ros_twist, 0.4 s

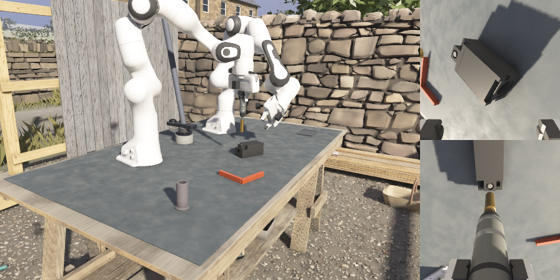R 384 -47 288, 1 2 -100, 89 -47 0, 30. L 429 128 146, -30 -64 -71, -9 75 -65, 76. Camera 1057 -1378 490, -52 81 -27, 84 54 2

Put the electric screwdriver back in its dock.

right_twist: {linear: {x: 0.000, y: 0.000, z: 0.000}, angular: {x: 0.00, y: 0.00, z: 0.00}}
right_gripper: {position: 0.000}
left_twist: {linear: {x: -0.028, y: 0.057, z: 0.046}, angular: {x: -0.02, y: -0.93, z: -0.98}}
left_gripper: {position: 0.076}
